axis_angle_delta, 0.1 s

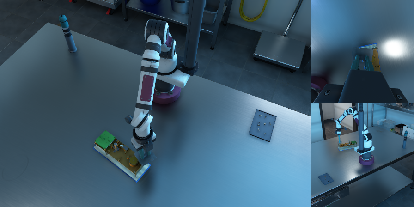R 399 105 123, 0 2 -100, 86 -51 -1, 17. Camera 804 348 1128, -52 -25 -82, -44 90 0

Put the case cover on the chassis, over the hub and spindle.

position: 0.5 -5.1 -0.1; rotation: -0.14 -0.04 0.99 7.6; gripper: 0.0
